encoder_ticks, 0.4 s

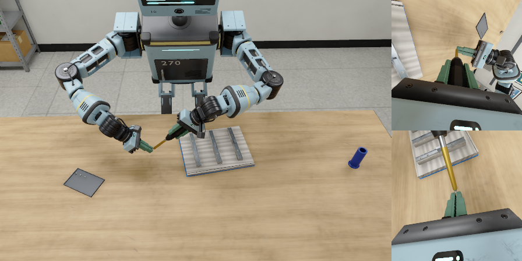R joints 107 50 -97 95 -60 48 -62, 524 -149 838, 0 68 -73, 100 0 0, 2. L joints 106 27 -80 93 102 -56 58, 528 -33 940, -2 -70 -71, -1 -71 70, 29. Torso joints 392. Base. Camera 1385 19 1871, -68 3 -73, 4 100 0
3266,2612,942,3128,1364,2593,1340,2,3256,2355,1141,3101,3212,1412,2702,29,392,0,0,2048

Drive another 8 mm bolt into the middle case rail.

3269,2607,939,3131,1357,2589,1351,0,3255,2355,1140,3102,3210,1415,2704,0,392,0,0,2048
